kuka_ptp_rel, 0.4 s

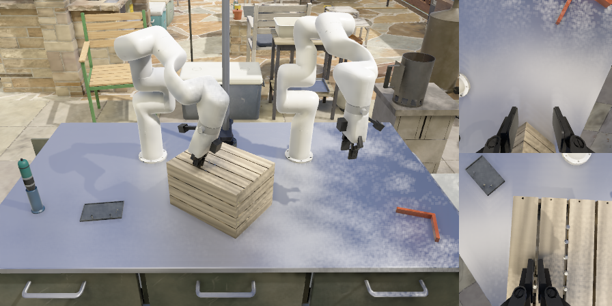R joints 4 11 34 105 -11 84 -14, 433 -91 223, -17 -25 -95, -83 56 0, 6. L joints 1 -24 -15 136 -7 67 -91, 401 431 249, 0 0 -100, 98 17 0, 50. Camera 1581 5 976, -85 1 -53, 1 100 0

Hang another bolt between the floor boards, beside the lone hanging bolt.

R: PTP_REL {A1 0.01, A2 0.10, A3 -0.05, A4 0.55, A5 -0.07, A6 -0.58, A7 0.10}
R: GRIP(20.3)
